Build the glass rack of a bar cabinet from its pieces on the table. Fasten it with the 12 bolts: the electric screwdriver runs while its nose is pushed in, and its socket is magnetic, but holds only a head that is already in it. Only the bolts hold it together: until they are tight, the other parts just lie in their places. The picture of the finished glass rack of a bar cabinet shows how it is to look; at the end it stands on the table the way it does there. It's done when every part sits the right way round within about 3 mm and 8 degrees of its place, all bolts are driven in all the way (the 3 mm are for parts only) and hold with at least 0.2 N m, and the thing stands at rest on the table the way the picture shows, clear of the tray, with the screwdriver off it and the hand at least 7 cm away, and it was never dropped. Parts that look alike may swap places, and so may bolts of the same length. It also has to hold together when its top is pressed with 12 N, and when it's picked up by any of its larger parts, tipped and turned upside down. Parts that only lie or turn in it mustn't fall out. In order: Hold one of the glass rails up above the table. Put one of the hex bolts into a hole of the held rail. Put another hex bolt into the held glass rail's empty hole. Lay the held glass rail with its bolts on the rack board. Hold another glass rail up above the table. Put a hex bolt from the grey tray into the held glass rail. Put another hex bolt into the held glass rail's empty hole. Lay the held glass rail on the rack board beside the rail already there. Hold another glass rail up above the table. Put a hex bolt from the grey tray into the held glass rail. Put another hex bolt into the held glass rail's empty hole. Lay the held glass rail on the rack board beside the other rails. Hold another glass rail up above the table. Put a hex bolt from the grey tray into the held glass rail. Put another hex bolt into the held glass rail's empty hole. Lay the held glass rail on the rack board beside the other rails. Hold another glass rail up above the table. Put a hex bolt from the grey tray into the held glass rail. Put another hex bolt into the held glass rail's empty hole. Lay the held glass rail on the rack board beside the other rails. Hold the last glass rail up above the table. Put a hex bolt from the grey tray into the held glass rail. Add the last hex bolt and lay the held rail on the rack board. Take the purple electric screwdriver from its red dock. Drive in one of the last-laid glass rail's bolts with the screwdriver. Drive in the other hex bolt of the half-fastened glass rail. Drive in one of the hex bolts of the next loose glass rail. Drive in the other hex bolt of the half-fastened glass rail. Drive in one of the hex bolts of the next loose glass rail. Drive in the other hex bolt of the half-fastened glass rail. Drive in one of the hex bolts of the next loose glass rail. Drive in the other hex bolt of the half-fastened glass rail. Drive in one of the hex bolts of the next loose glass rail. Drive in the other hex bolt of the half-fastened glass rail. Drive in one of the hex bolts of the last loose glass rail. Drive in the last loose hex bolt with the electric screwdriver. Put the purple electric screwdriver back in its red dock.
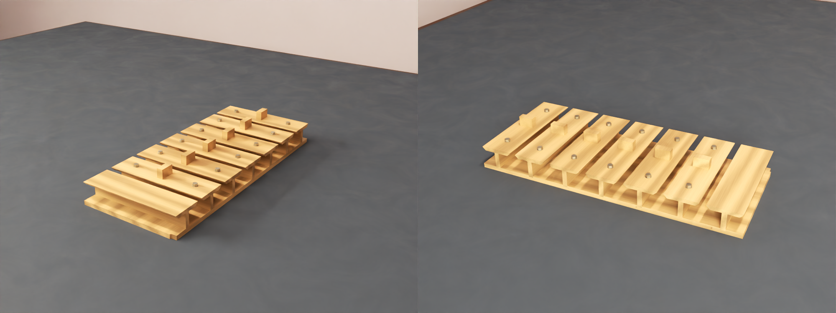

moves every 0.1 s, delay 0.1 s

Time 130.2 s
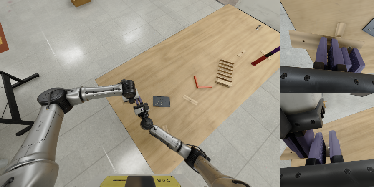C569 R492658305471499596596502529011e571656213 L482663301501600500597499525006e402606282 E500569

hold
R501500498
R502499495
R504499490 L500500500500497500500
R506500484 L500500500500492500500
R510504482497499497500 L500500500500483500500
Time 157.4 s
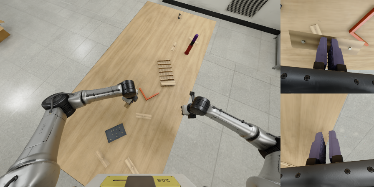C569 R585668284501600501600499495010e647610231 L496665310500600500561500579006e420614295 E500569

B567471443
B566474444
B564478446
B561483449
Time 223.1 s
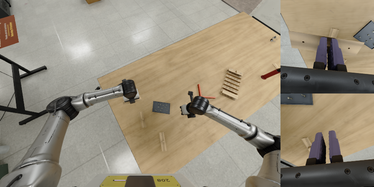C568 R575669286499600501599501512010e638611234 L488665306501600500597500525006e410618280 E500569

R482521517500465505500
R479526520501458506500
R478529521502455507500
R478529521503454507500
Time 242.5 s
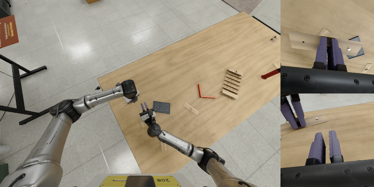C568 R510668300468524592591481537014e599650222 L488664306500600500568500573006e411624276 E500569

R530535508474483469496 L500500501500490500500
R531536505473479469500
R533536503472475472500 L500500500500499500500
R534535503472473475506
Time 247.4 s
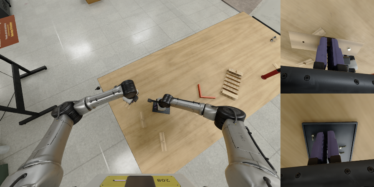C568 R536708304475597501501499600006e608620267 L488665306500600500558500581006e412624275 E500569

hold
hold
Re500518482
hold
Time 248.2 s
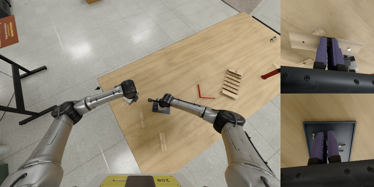C568 R536707304475597501501499600006e608625263 L488664306500600500558500581006e412624275 E500569

hold
hold
hold
hold
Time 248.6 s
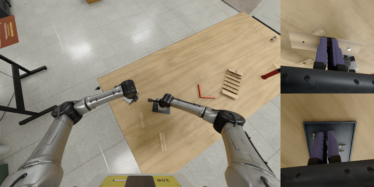C568 R536707304475597501501499600006e608625263 L488665306500600500558500581006e412624275 E500569

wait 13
R500499500
R497496500502503501500
R492492499505506502500
R485487496509512504500
R478482494513518507500
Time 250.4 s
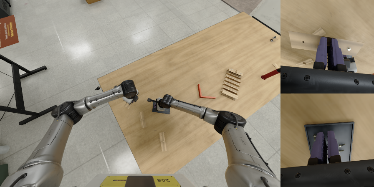C568 R533704304472596510510492599006e609626260 L488665306500600500558500581006e411624275 E500569

R471476492517524512500
R465472491520528515500
R462470489522530518500
R461468487523530520500
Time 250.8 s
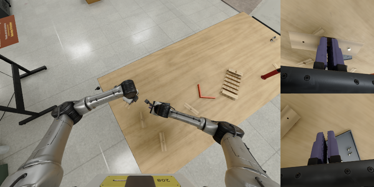C568 R519693300465581547549473583006e607638244 L488665306500600500558500581006e411624275 E500569

R461467487523529521500
R462466488523528521500
R463465488523527520500
R463465487523526520500e437526443
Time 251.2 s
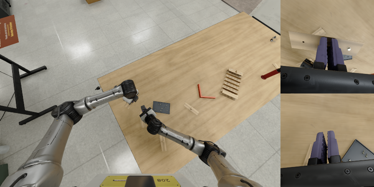C568 R504678295472550582585472545006e589654219 L488665306500600500558500581006e411624275 E500569

R462466488524524519500
R462466489525521518500e437510466
R465466490524517517500
R471470494522513515500
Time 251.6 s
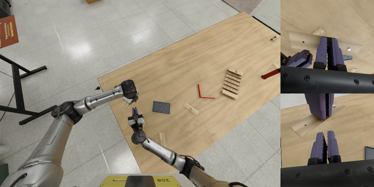C568 R489664290492513599599488509006e564659204 L487665306500600500558500581006e412624275 E500569

R478478502518509511500
R484485510512506508500
R491492516506503504500
R496497517
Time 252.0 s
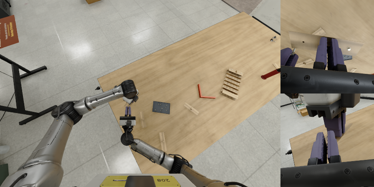C568 R482657293502494600600500498006e553659208 L487665306500600500558500581006e412624275 E500569

R500500514501500500500
R500500509
hold
hold
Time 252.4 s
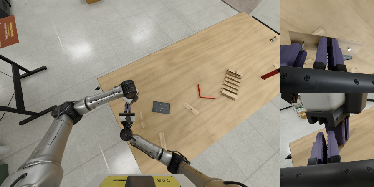C568 R482657298502493600600500498006e552659212 L488665306500600500558500581006e411624275 E500569

hold
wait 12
R500501500499500501500
hold
R499502500499500501500
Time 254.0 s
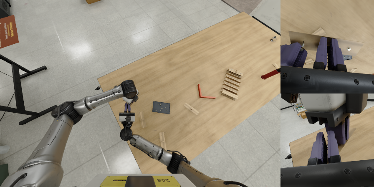C568 R482657297502494600600501498006e552659211 L488665306500600500558500581006e412624275 E500569

R499502500499500501500
hold
hold
hold
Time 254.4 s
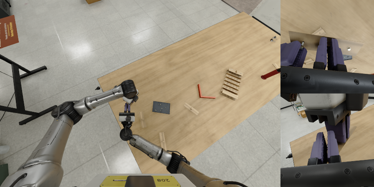C568 R481658297502495600600502498006e552659211 L488665306500600500558500581006e412624275 E500569

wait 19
R500501500
R500502500
R500503500
hold
hold
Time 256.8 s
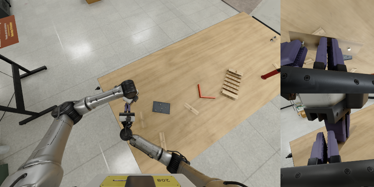C568 R481658297502495600600502498006e552659211 L488665306500600500558500581006e412624275 E500569

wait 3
Re498500495
hold
R500500500
hold
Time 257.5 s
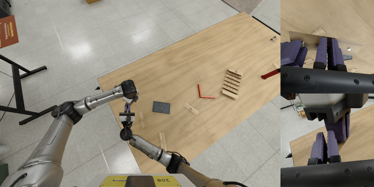C568 R481658297502495600600502498006e551659210 L488665306500600500558500581006e412624275 E500569

hold
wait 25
R500501500
R500503500500500500505
R500503500
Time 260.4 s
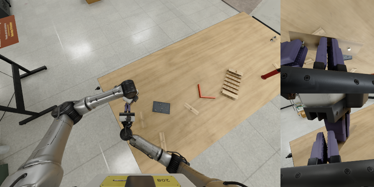C568 R481659297502495600600502498006e551659210 L488665306500600500558500581006e412624275 E500569

hold
hold
hold
hold
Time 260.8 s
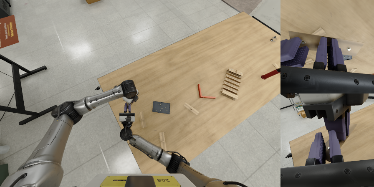C568 R481659297502495600600502498011e551659210 L488665306500600500558500581006e412624275 E500569

hold
R500499497
R500499493
R501500485
R503500480499499501500
R509501478495497503500
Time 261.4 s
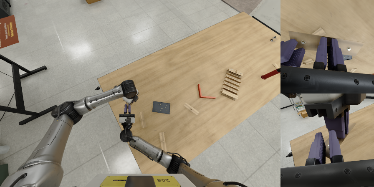C568 R482659293502495600600502498011e553659206 L487665306500600500558500581006e411624275 E500569

R516503479491494505503
R529506485486491508500
R540507493481488512500
R547506499478486513496e563493495
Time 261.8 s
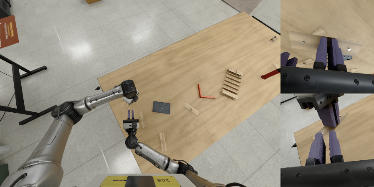C568 R491661286491511599599512508014e568658197 L487665306500600500558500581006e412624275 E500569

R550505502477486513500
R551505502476487512500e577480521
R550505500475488510506
R551504499475490506514
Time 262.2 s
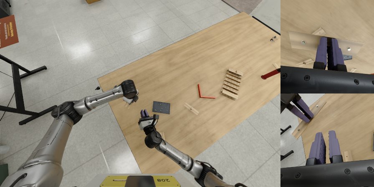C568 R512663286468539586592534519010e599650204 L487664306500600500558500581006e411624275 E500569

R552504499475492503500e571458535
R553506498474494498500
R555508499473495494500
R556508500473497490503
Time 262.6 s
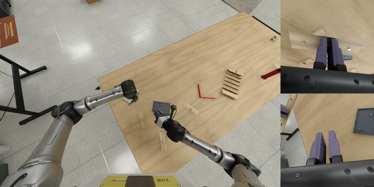C568 R534665285458566563589542515015e626631217 L488664306500600500558500581006e411624275 E500569

R556506500473498487490
R558504499473499483500
R560502497473500479500
R556502497475500479500
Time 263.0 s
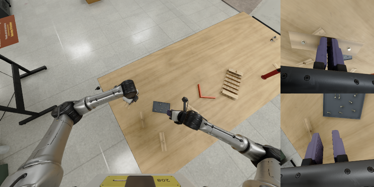C568 R557667284473591531596527504012e639613226 L488664306500600500558500581006e411624275 E500569

R547503499478500480500
R534503500483500484500
R522502500489500489500
R512502500494500494500
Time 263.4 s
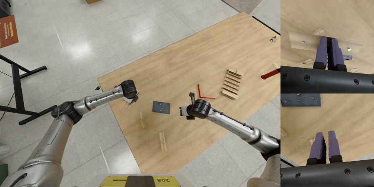C568 R574667284495600506600505500009e640609231 L488664306500600500558500581006e411624275 E500569

R505502500
hold
hold
hold
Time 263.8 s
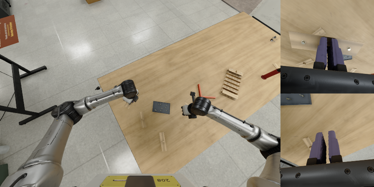C568 R577667284500600501600500500009e640609232 L488664306500600500558500581006e411624275 E500569

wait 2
B501499499
B503496494
B506490486
B509484478
B513478470
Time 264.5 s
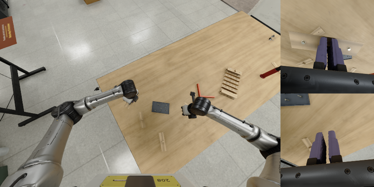C568 R578670281500600501600500498009e642611227 L489667305500600500560500580006e415627277 E500569

B517472462
B522467456
B526463450
B531459444
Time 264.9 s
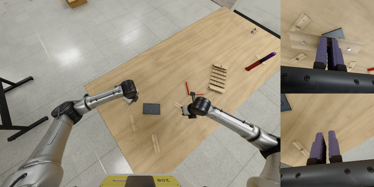C569 R583668282500600501600500497009e647609227 L494665306500600500560500580006e421625281 E500569

B536456438
B541454434
B546453430
B551453427
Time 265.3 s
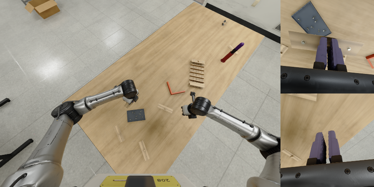C569 R579669281500600501600500499009e642610229 L490666304500600500559500581006e414626274 E500569

B555454425
B559456424
B562459423
B563463423
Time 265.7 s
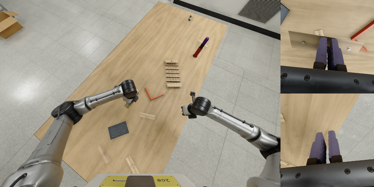C569 R584669283500600501600500494009e646610227 L496666311500600500563500578006e423626290 E500569

B564467424
B563472427
B562477430
B559481433
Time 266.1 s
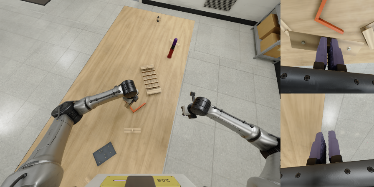C569 R581667280500600501600500496009e643608225 L493664305500600500561500579006e419624283 E500569

B555485437
B550490443
B545493449
B539495455
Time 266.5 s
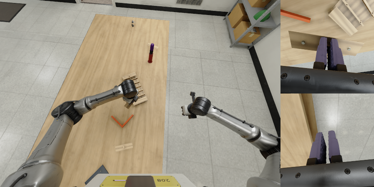C569 R579669281500600501600500496009e640610226 L490666307500600500561500579006e415626283 E500569

B533497461
B526499469
B519500477
B513500484
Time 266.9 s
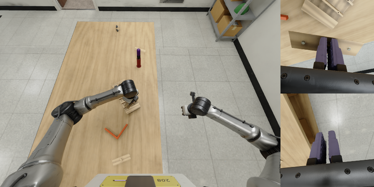C568 R578667283500600501600500500009e640609231 L488664305500600500558500581006e412624276 E500569

hold
hold
hold
hold
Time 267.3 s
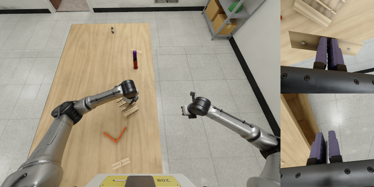C568 R575668283500600501600500501009e638609232 L485665304500600500557500582006e409625273 E500569

hold
hold
hold
hold
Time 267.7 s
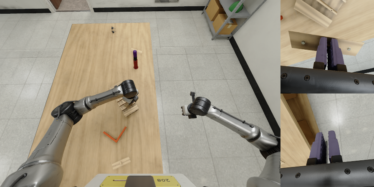C568 R575668283500600501600500500009e638609232 L485665305500600500558500582006e410625273 E500569

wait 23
L499501501
L496503504500501500500
L491506509500503500500
L485510516500505500500
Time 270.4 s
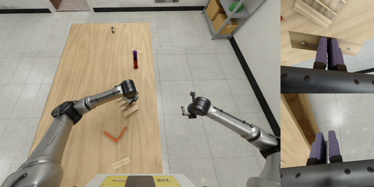C568 R575668283500600501600500500009e638609232 L484666306500600500558500581006e409624273 E500569

L479515522500507500500
L474520528500509500500
L470524532500510500500
L469526534500510500500
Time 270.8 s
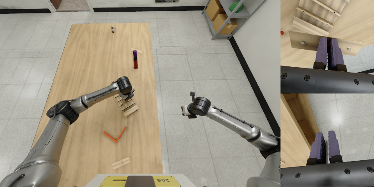C568 R575668283500600501600500500009e638609232 L475673316500600499567500574006e405622273 E500569

L471526534501511500500
L471526534501511500500
L471526533500510500500
L472525531500509500500
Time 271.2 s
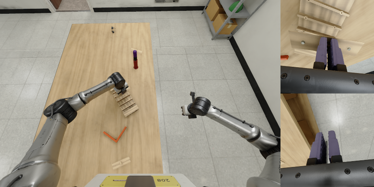C568 R575668283500600501600500500009e638609232 L462684330501600499578500563006e405620275 E500569

L476523527501509500500
L482520520501507500500
L489518513501504500500
L496514507500502500500
